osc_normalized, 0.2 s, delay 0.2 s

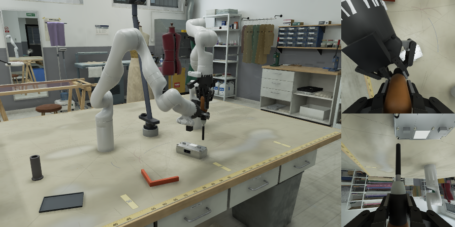R 456 33 225, -26 87 -42, -96 -29 0, 30. L 455 36 288, 0 0 -100, -99 14 0, 36. Camera 1424 -866 599, -78 56 -27, 58 81 0

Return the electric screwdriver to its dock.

[0.000, 0.000, 0.000, 0.000, 0.000, 0.000, 0.64, -0.003, 0.000, 0.002, 0.000, 0.000, 0.000, 0.54]
